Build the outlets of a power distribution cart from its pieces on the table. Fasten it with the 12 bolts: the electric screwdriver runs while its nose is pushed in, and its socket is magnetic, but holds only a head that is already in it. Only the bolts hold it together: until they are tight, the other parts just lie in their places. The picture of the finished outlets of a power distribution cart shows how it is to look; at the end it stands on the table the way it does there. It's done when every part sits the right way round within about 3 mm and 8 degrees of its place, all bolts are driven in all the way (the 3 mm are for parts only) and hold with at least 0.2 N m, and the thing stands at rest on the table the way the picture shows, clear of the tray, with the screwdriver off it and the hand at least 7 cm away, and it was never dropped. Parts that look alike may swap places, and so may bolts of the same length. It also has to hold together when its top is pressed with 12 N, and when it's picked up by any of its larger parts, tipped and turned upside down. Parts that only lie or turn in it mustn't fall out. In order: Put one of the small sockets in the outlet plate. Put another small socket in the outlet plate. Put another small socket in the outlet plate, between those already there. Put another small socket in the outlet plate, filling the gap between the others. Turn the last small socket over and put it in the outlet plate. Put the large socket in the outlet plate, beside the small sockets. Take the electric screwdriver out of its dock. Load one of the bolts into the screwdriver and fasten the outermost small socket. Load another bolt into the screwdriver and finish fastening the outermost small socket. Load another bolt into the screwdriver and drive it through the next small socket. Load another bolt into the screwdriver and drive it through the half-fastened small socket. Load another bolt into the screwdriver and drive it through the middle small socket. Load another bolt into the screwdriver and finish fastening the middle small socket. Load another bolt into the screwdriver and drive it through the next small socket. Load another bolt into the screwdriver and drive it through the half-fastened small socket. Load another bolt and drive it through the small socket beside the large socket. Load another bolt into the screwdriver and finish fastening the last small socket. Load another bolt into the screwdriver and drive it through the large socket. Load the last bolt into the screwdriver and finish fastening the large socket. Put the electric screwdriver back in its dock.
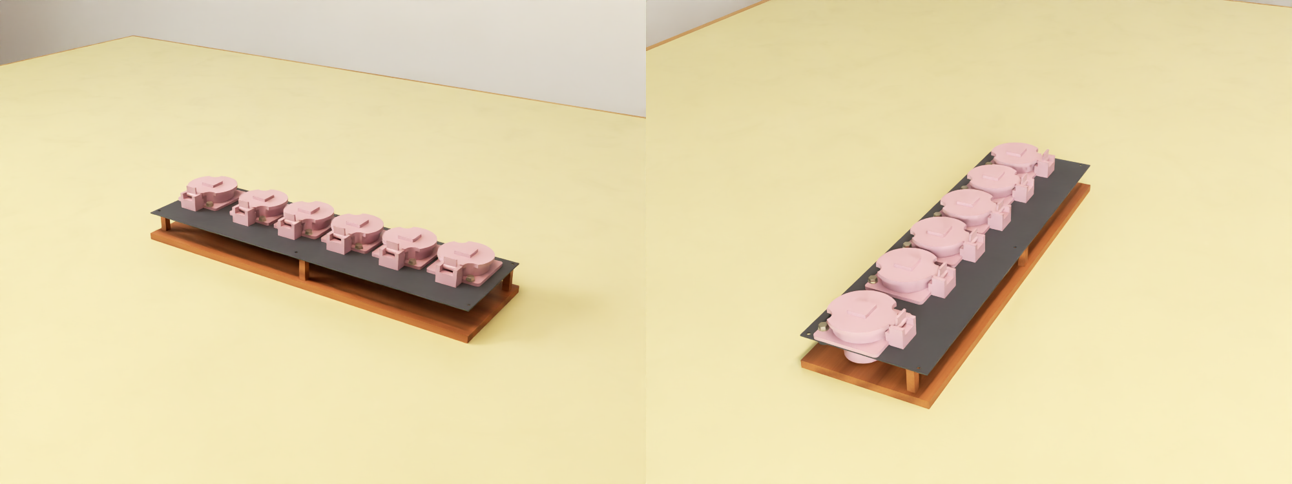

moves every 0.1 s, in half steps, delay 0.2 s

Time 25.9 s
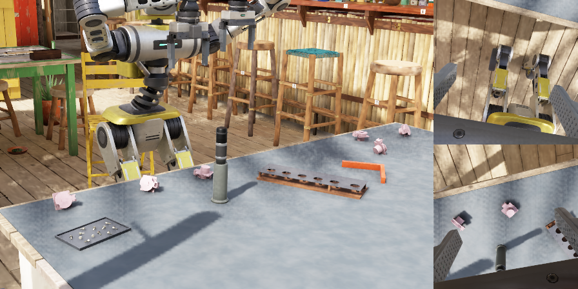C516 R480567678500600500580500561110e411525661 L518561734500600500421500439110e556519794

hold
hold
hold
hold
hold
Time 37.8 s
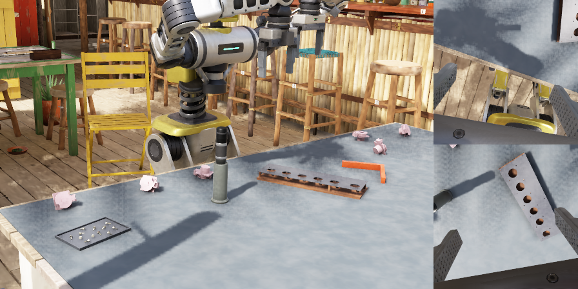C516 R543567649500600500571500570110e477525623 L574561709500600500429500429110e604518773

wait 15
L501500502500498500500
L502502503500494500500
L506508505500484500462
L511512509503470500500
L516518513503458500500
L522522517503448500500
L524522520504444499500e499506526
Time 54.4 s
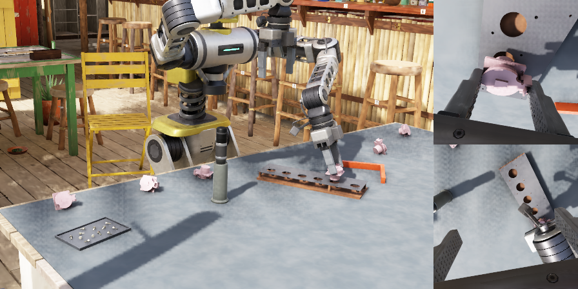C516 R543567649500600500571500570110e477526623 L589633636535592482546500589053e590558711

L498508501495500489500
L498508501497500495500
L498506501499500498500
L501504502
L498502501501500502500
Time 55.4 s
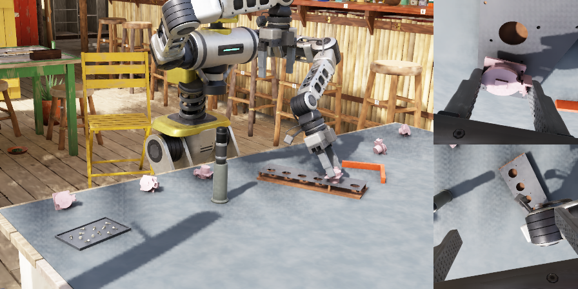C516 R543567649500600500571500570110e477526623 L588635636544587476546501589053e589558710

L499504498506500513500
L499506498506500513500
L499506498505502511500
L500508500504502509500
L500510500503500508500
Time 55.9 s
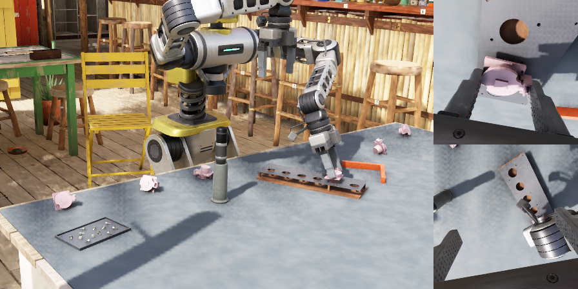C516 R543567649500600500571500570110e477526623 L589636636535592482545501589053e589560711

L500510500
L500510500
L500510500
L500512500
L499510498
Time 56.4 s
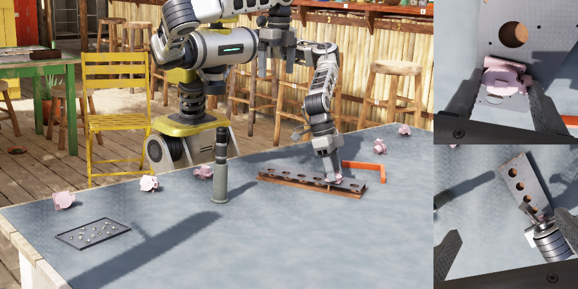C516 R543567649500600500571500570110e477526623 L589638636530594484546501589053e589562711

L500510500
L500500500
hold
hold
hold
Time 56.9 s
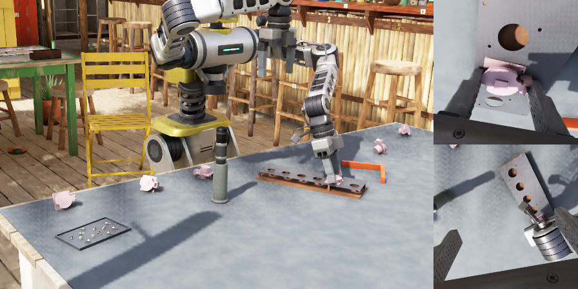C516 R543567649500600500571500570110e477526623 L589639636530594484546501589053e589563710

hold
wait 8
L500502500500500500515
L500502500500500500511
L500500500
hold
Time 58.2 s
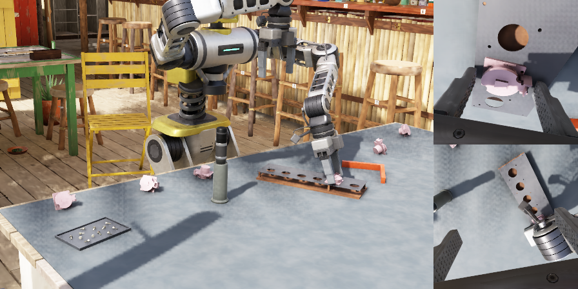C516 R543567649500600500571500570110e477526623 L589640636530594484546501589067e589563710

hold
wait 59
R496504498502502499500 L500496500
R488508494502504499462 L498488501
R472520488506510498500 L498474504
R456532482510518497500 L497460510
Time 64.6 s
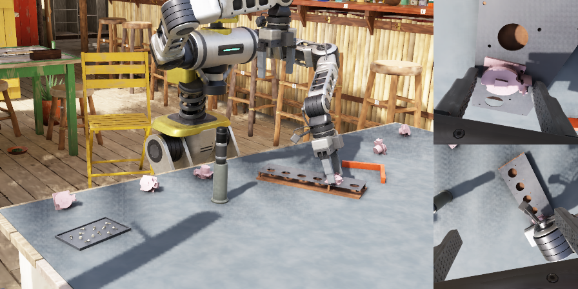C516 R542568649500600501572499570110e477526623 L589639636530594484546501589064e589563710

R439544477515524497500 L502450523502500503500
R428552471518526494500 L508446539503500505500
R424556468519528496500 L517446559505500507500
R421556468520528498500 L523448574505500511500
R422554470519528499500e390550512 L529450585505500511500
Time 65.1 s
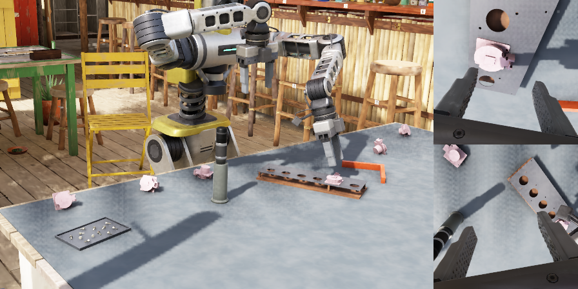C516 R527578643505599512583489554072e459535618 L590627642528595485546501589064e594555715

R421554468519528499500 L529452590506500513500
R421554468520528501500 L528450591508500511500
R421554468521528502500 L529448590508500511500
R421554468522528504500 L528450588508500511500e527472586
R421552468522526504500 L528450588506500513500
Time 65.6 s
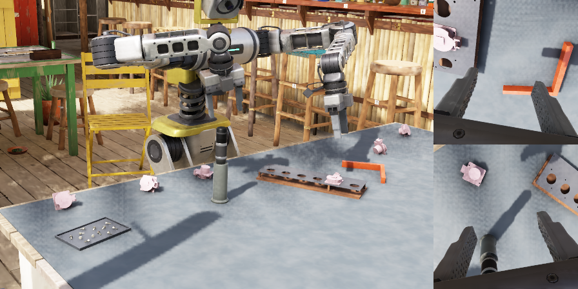C516 R506594635512595529594480527072e430550622 L597613665518598490546501589064e608546736

R421552468521526505500 L527452589506500513500
R422554467521526505500 L527452589508498511500
R422550467522526507500 L529450590508498511500
R422548467522526507500 L529450590508500511500
R422548467523524508500e477514523 L527456579507500510500
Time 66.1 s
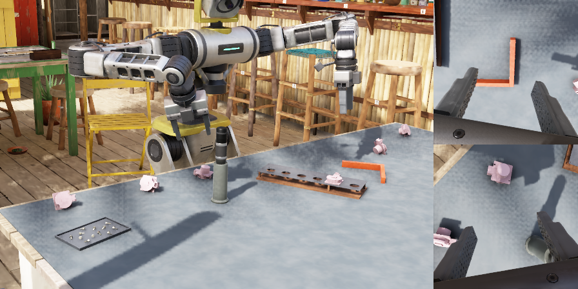C516 R484608626519588544598480498072e411558635 L605599689508600495545501589064e613541760

R422550467523522508500 L522462565506500508500e493494556
R424552466524522510500e496506505 L516474543505500507500
R426552469523522511500 L509486523
R435550478521520509500 L504496509
R447546484519516509500 L502498503501500502500
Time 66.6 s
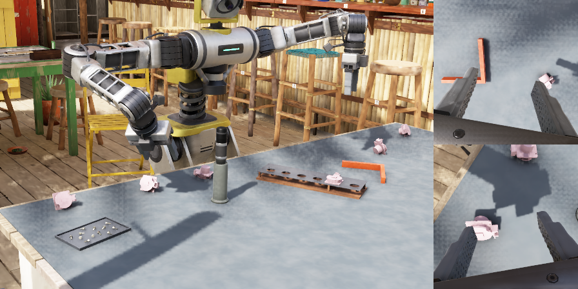C516 R463622618525577558596491472072e406560640 L611590706501600499545500589064e613540778

R465542495512510506500
R483536507505506504500
R494524512 L500500500
R499514508501502502500
R501506504
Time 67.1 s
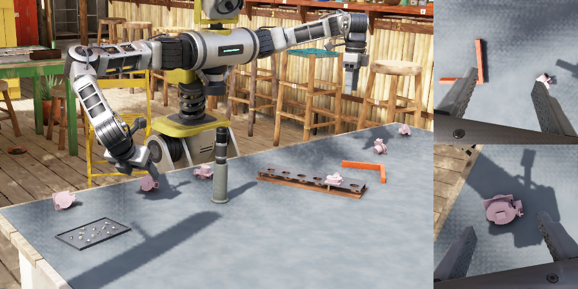C516 R452633616527571565592500461072e408561638 L611589707500600500546500589064e613541779

hold
R500500500
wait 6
R501502502
R502506503
R504514509
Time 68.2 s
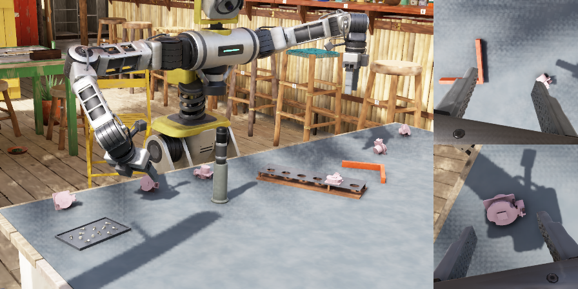C516 R452634617528571565592501460072e408561638 L611589707500600500546500589064e613541779

R509522516
R509524520
R508524521
R506522518499500498500
R504520517
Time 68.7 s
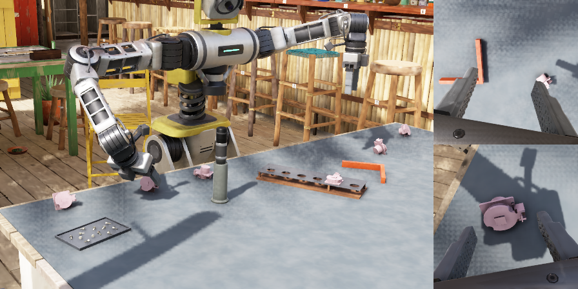C516 R454638620527571565592501461072e408561637 L611589707500600500546500589064e613541779

R504512512
R502506506
hold
R501502502
R500500500500500500460
